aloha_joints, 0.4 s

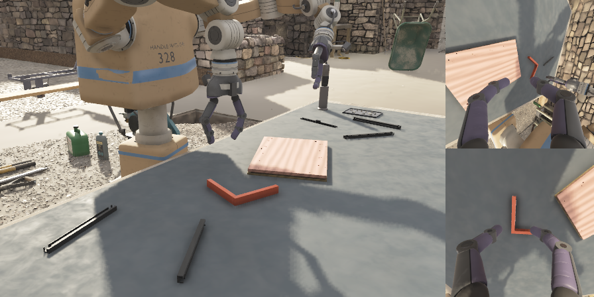R joints 121 37 -118 111 -73 18 106, 379 -277 908, 0 0 -100, 57 82 0, 49, tips 0 -39 146, 0 26 147. L joints 107 20 -105 60 -48 47 -119, 530 69 998, 1 -70 -71, 0 -71 70, 35, tips 0 26 146, 0 -26 146. Torso joints 436. Base. Camera 726 -1145 1196, -36 88 -33, 93 38 0
[1.871, 0.344, -1.830, 1.047, -0.840, 0.814, -2.072, 0.28, 0.000, 0.026, 0.146, 0.000, -0.026, 0.146, 2.119, 0.651, -2.051, 1.946, -1.273, 0.312, 1.852, 0.39, 0.000, -0.039, 0.146, 0.000, 0.026, 0.147, 0.436, 0.000, 0.000, 0.000]

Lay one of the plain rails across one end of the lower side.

[1.874, 0.343, -1.831, 1.045, -0.842, 0.817, -2.071, 0.28, 0.000, 0.027, 0.146, 0.000, -0.025, 0.146, 2.119, 0.837, -2.168, 1.809, -1.294, 0.268, 1.775, 0.22, 0.000, -0.028, 0.145, 0.000, 0.016, 0.145, 0.435, 0.000, 0.000, 0.000]
